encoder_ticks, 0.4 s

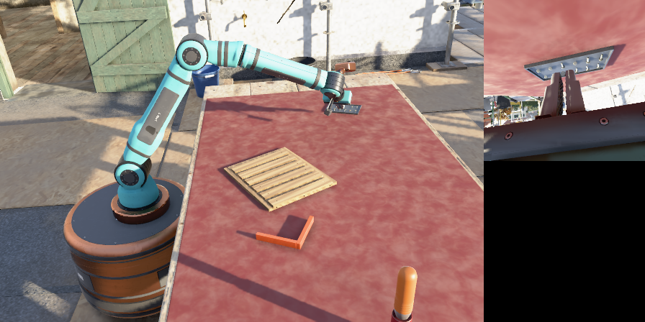R joints 1 29 83 51 59 -92, 981 127 52, 29 65 -70, -92 40 -1, 6. Base. Camera 611 -1668 832, -4 87 -49, 100 0 -8
2064,2378,2992,2633,2719,996,6,0,0,2048

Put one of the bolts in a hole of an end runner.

2140,2321,3041,2519,2763,1013,0,0,0,2048
